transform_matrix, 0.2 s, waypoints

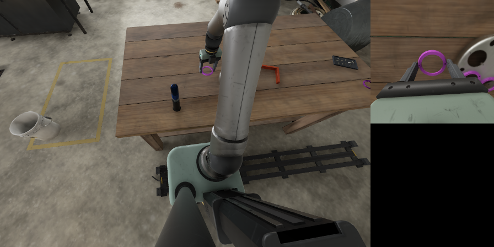R 572 -71 78, 0 0 -100, 10 -100 0, 74. Base. Camera -9 142 632, 40 -5 -91, -13 -99 0
matrix: 0.995 0.099 -0.001 0.572 0.099 -0.995 -0.002 -0.071 -0.002 0.002 -1.000 0.078; gripper: 0.074
base: 0.000 0.000 0.000

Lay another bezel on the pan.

matrix: 0.987 -0.162 -0.002 0.572 -0.162 -0.987 -0.001 -0.122 -0.002 0.002 -1.000 0.076; gripper: 0.071
